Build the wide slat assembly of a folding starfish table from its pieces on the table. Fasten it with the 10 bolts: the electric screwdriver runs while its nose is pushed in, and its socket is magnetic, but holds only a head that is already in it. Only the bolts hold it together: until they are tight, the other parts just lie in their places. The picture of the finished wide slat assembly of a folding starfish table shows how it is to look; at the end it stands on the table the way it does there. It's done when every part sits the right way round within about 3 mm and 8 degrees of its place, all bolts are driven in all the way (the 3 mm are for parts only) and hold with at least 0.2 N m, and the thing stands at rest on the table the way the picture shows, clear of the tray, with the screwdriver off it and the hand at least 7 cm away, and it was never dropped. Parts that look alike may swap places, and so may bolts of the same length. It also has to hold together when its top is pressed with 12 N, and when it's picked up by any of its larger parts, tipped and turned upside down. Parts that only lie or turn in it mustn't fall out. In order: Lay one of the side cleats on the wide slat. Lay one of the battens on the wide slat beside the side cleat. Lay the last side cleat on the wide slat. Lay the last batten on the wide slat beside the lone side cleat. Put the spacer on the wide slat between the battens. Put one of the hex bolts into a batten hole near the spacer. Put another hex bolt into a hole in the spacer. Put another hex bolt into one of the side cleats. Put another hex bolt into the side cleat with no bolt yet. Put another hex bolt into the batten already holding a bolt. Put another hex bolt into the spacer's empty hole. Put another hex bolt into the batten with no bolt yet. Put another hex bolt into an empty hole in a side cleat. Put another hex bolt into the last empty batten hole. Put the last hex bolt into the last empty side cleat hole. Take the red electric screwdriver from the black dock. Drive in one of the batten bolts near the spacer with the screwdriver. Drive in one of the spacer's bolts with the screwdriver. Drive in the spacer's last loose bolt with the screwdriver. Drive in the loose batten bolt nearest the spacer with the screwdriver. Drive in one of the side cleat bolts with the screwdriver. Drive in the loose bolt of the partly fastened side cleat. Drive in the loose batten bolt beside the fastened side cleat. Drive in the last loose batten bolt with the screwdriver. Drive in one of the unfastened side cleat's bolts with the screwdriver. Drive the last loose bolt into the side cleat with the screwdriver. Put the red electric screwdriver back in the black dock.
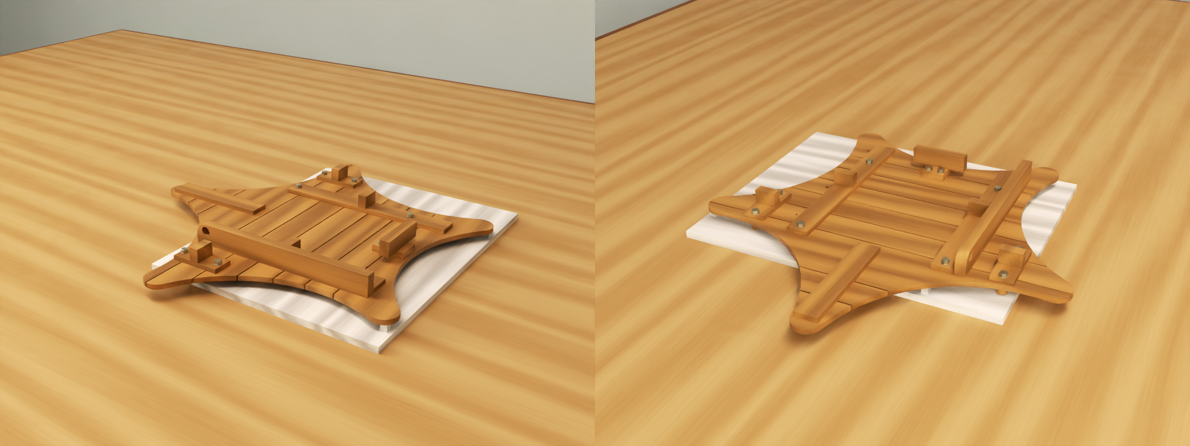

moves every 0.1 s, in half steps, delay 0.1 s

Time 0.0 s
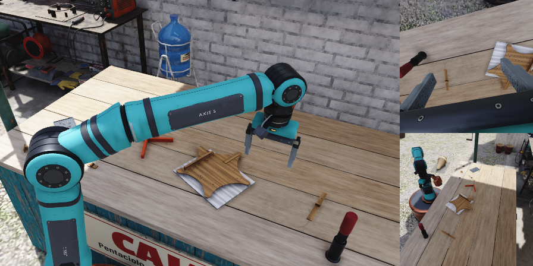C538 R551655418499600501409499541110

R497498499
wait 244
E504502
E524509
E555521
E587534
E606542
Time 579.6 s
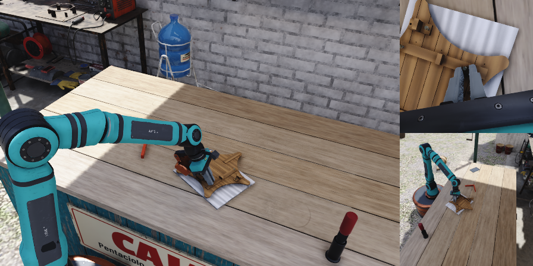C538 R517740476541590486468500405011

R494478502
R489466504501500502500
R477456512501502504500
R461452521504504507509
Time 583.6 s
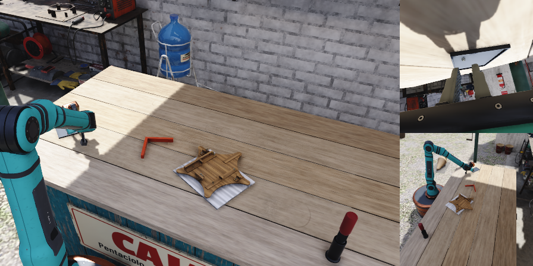C538 R351739563446559561425500434020

hold
hold
hold
hold
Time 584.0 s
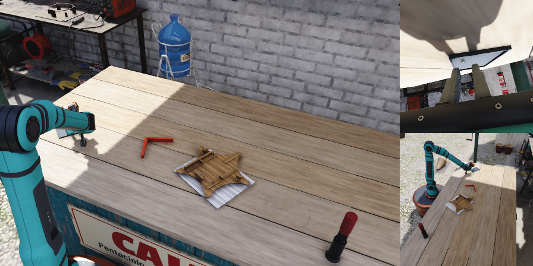C538 R350740563446558562425500434020

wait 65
R501496498500500500491
R499500502
R498504506502500501500
R496510510
R496512510502498501500
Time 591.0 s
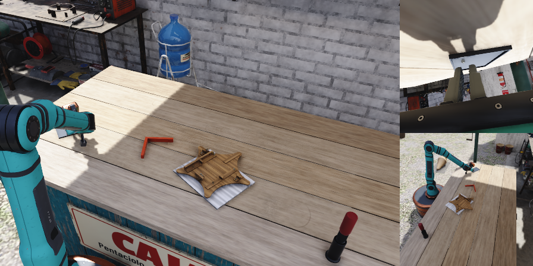C538 R350740563446558562425500434011

R498512506
R499512502
hold
R501502498500500500489
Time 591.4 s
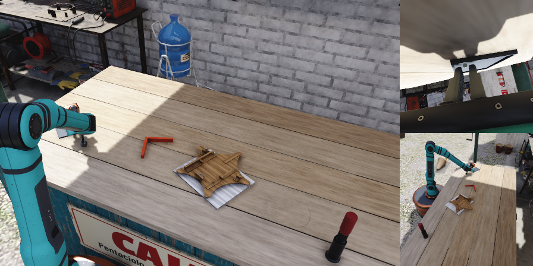C538 R350743565445557561425500433011

hold
hold
hold
hold
hold
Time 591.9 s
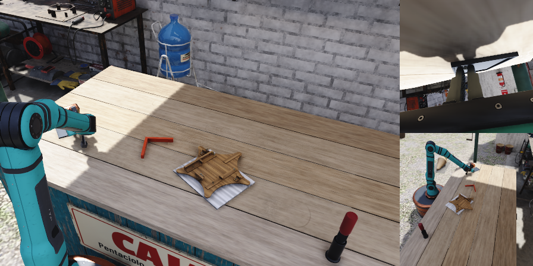C538 R350743565445557561425500433006

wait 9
R501496498
R501492498
R505486497
R514476493500504500500
R528470487500506500500
R548468478500512500500
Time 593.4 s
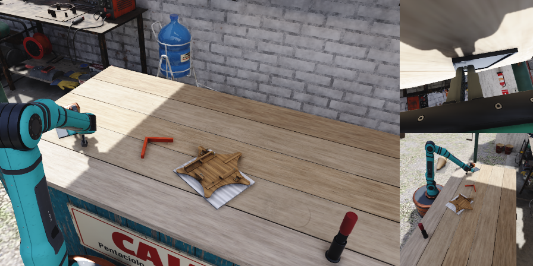C538 R351741565446557562425500434006

R570470470500516500500
R595474464500522500500
R611476460500526500500
R621480457500528500500
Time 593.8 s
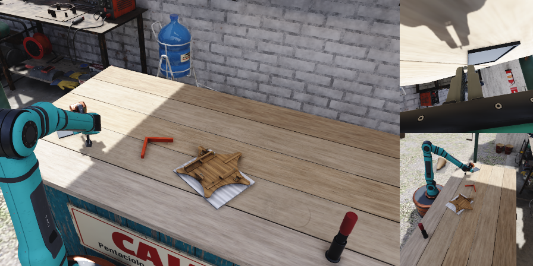C538 R363737560452557567419500442006

R625482454498530499500
R632488455498532499500
R636492455497532498500
R639492456495532497500
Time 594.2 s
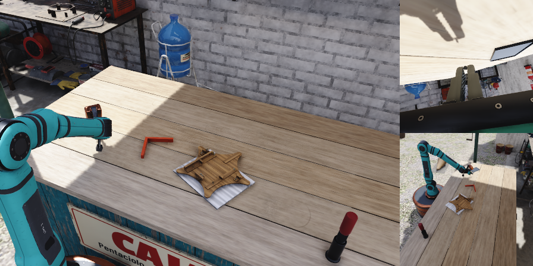C538 R384734553464557574410499456006

R639490453490532493500
R638490451483534493500
R634492449477534492500
R636492450473532492500
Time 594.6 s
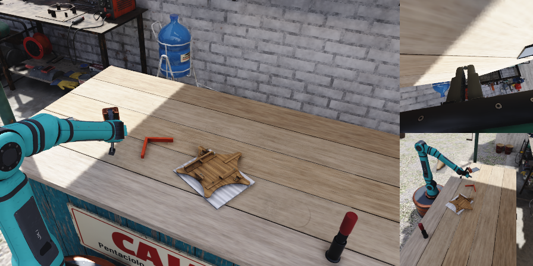C538 R408733545479563575404499474006

R637494451469532492500
R638496452467532493500
R637496450466534495500
R638496448466534496500
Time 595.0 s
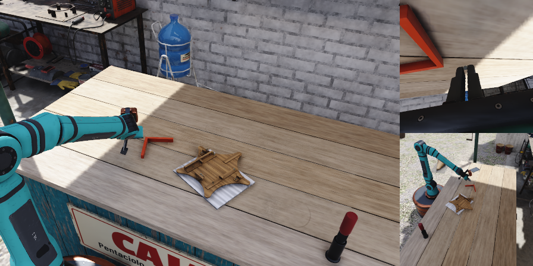C538 R430733537493576565400499491006

R641496446466532498500
R642496445466532500500
R640498443466532501500
R636498445466532503500
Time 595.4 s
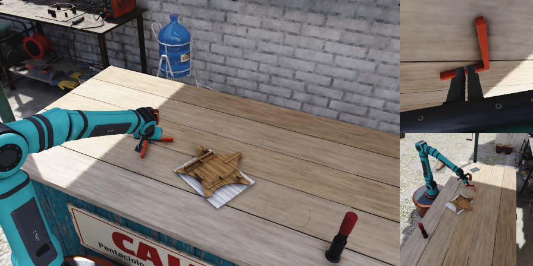C538 R451732529503585552400499508006

R634496447468532504500
R635494446468532505500
R635494445467532507500
R634494443467532509500
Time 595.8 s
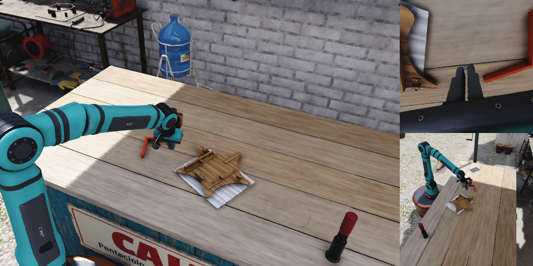C538 R476732519508594532404499528006

R631496443466528511500
R630498443466524513500
R629502446465520515500
R630506447463514515500
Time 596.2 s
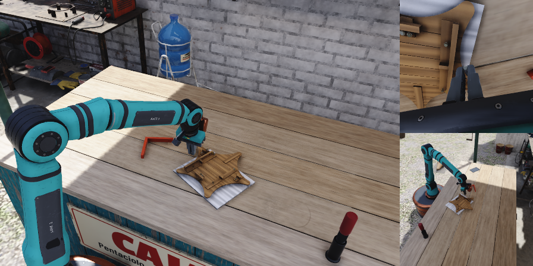C538 R499731510505599513410499543006

R626508449461508517500
R624506449462504518500
R625502449460502519500
R623502449460500519500
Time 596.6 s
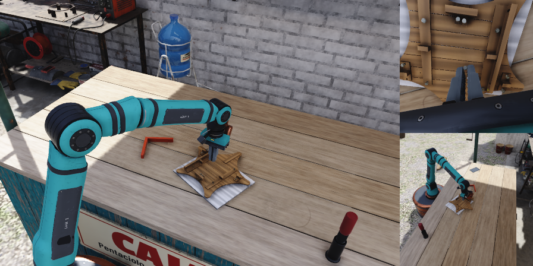C538 R517733502496600494412499548006

R619506451463500520500
R608510455467500518500
R592512464470500516500
R569512472476500511500
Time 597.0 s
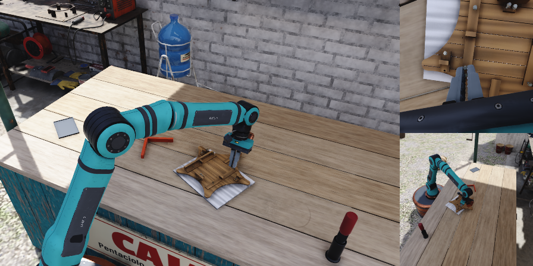C538 R540734493484595472412499548006

R548512478482498508500
R526510486
R510508490
hold
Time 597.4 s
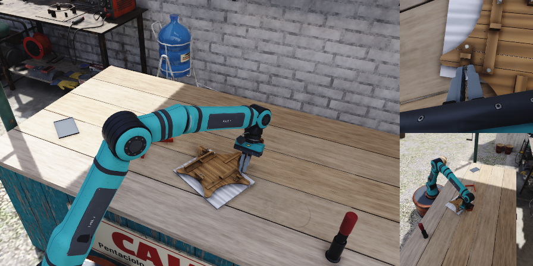C538 R548736490479591463412499548006

hold
hold
hold
hold
hold
R497498499
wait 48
R498500496
R497504495
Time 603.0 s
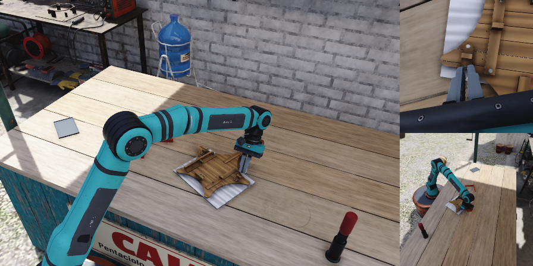C538 R548737489479590463412500548006

R497504495
R498504496
hold
R497502499
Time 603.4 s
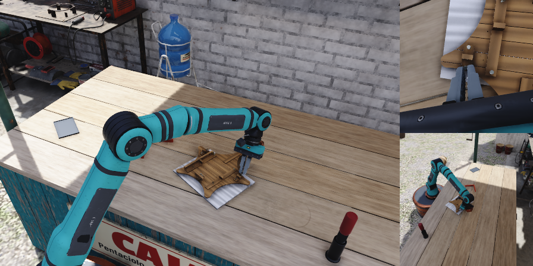C538 R548738489479590463412500548006

R497502499
R497502499
hold
hold
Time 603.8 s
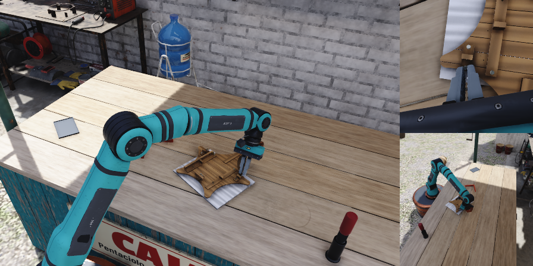C538 R548739489479590463412500548006

R497498499
hold
hold
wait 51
R499498498500500500514
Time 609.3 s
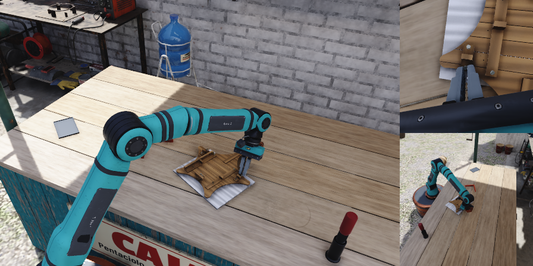C538 R548740489479590463412500548006

R499498498500500500505
hold
R498496501
R497494499
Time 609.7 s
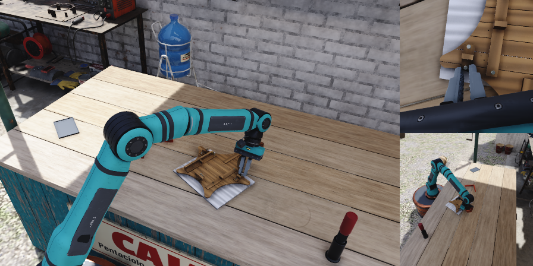C538 R548740489479590463412499548011

R499490498
R501482493
R505472484
R513458470
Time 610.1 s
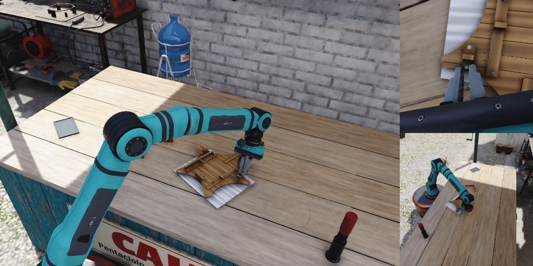C538 R548738488479590463412499548011

R525446453
R538434439500502500540
R548424424498502501540
R557416417500500500535
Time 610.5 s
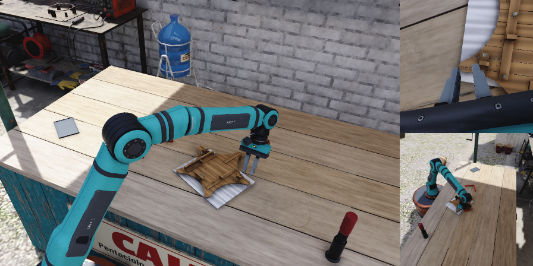C538 R553730480479590463412499548032

R562416414502500499500
R566420412503500496500
R569426405504500495500
R571434404508500493500
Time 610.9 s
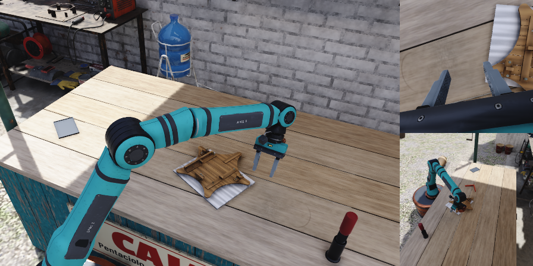C538 R564716466480591464412499548056

R571438404511500494500
R572440406512500493500
R572442403514500492500
R573444401513500491500
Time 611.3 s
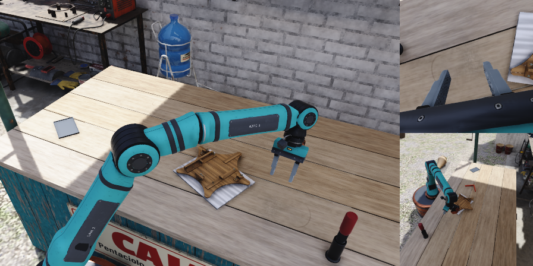C538 R577706450483594470412499548056

R570446400515500490500
R570448402515498490500
R568454403515498490500
R568462403515500490500
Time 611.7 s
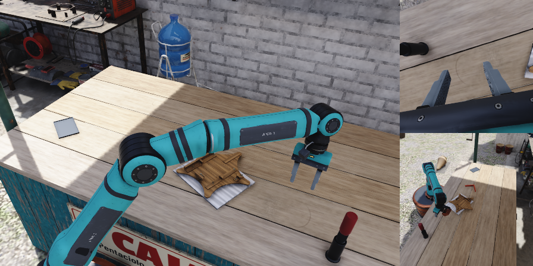C538 R590697433488597479412499548056

R571468400515500490500
R573470399518500490500
R578474401519500489500
R575480407519500489500
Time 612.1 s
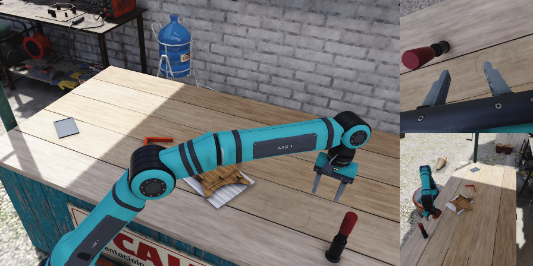C538 R602692417493599489412499548056

R566484416515500490500
R549488432511500492500
R534490450508500493500
R519490469506500494500
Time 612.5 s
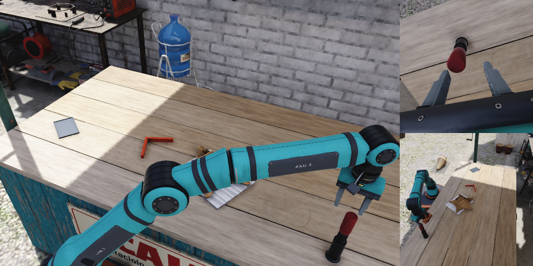C538 R613690403498600498412499548056

hold
hold
hold
hold
hold
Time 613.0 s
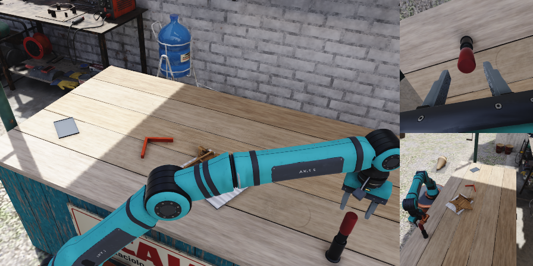C538 R615689401500600500412500548056

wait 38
R496500497
R496504497
R496512497
R496524497
R496538497
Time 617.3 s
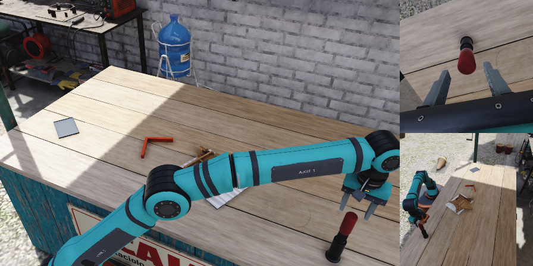C538 R615690400500600500412500548056

R496552497
R497558499
R497562499
R497560499
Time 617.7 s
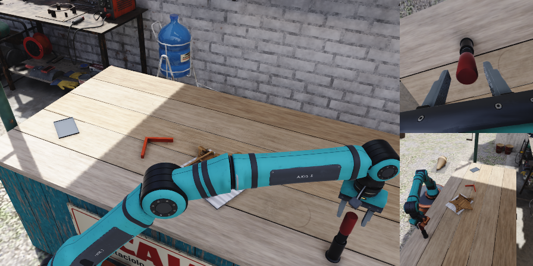C538 R615697400500600500412500548056

R497554499500498500500
R497542499
R497528499
R497516499
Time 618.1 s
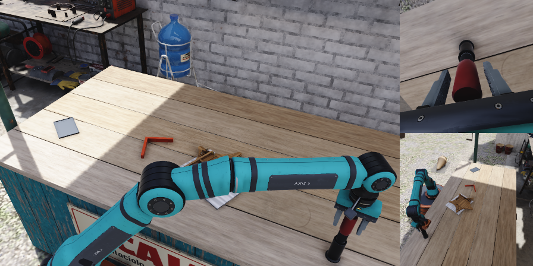C538 R615709400500600500412500547056

hold
R497500499500500500460
R497496499500500500460
R497496499500500500460
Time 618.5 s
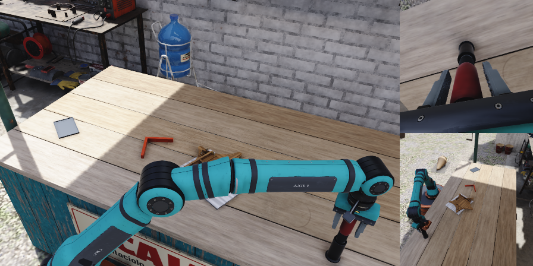C538 R615711400500600500412500547044

R499496498500500500490
R499496498500500500490
R497496499500500500490
hold
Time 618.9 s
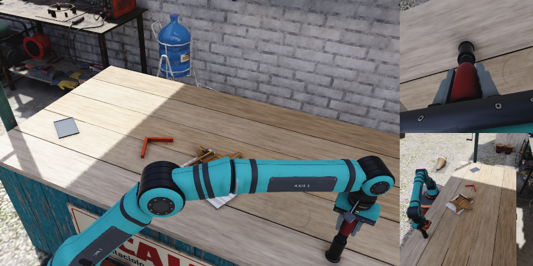C538 R615711400499600500412499547034

hold
hold
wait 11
R496486497
R496474497
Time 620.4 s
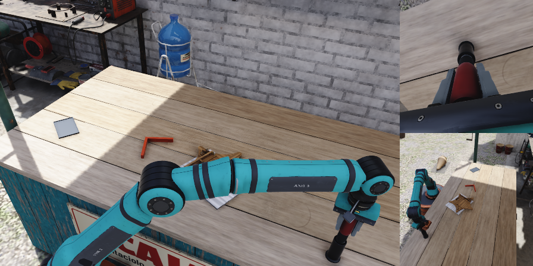C538 R615711400499600500412500547034

R497450499
R498424501502500499500
R502396504
R502376504
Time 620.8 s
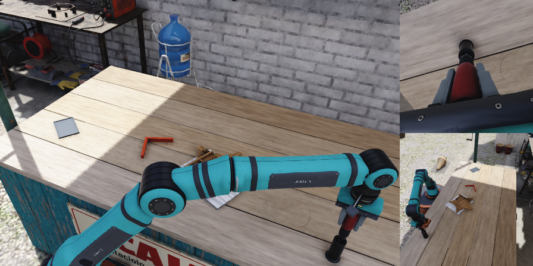C538 R615705400499600500412500547034

R501370506
R494378510
R477402521
R454428533
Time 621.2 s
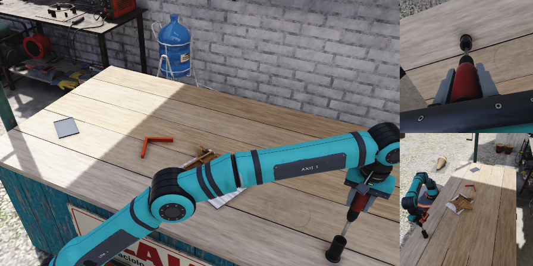C538 R616682402500600500412500547034

R431462548
R411488559
R400510567
R393520571
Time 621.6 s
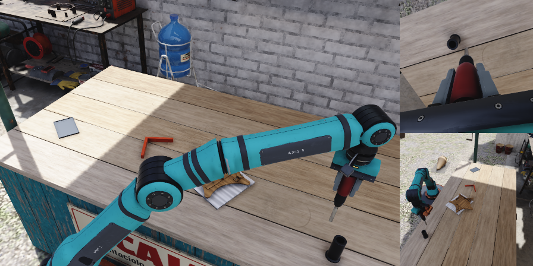C538 R604677410499600500412499547034

R390524575
R390522575
R388522578
R387522581
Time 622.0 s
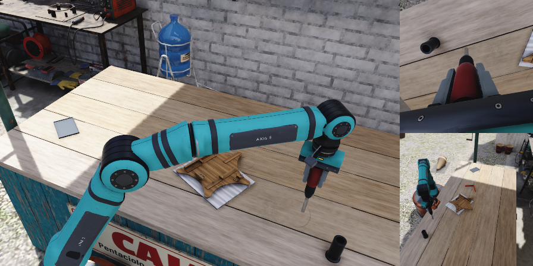C538 R586682423500600500412500547034

R386522584
R386520584
R388522583
R389524580
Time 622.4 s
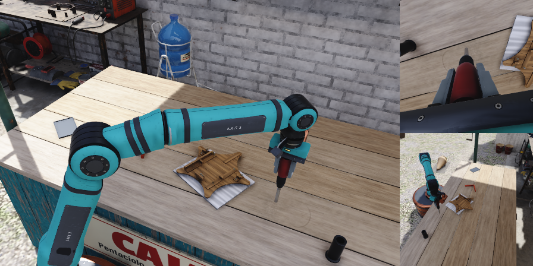C538 R568687437500600500412500547034

R389524580
R386524579
R386522579
R387524581
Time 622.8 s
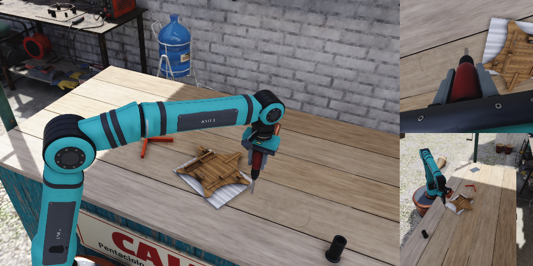C538 R549692451500600500412500547034

R390522582
R392522583
R398522577
R405524569
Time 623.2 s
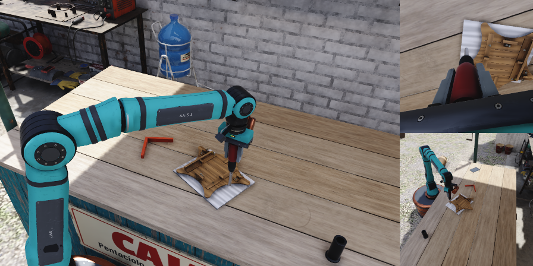C538 R530696465500600500412500547034

R425522554
R444518539
R467512522
R482508512
